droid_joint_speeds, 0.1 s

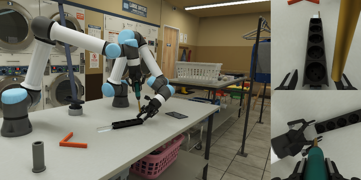R joints 40 19 87 116 81 79, 446 137 997, 2 23 -97, -61 -76 -20, 32. L joints -8 21 124 112 43 49, 472 169 807, -26 -77 -58, -95 32 0, 61. Camera 1199 -854 1196, -60 78 -17, 79 62 4

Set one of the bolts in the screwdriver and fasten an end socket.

[0.10, 0.35, -0.60, -0.68, 0.32, -0.63, 0.74, 0.01, 0.12, 0.03, 0.16, 0.00, 0.01, 0.34]
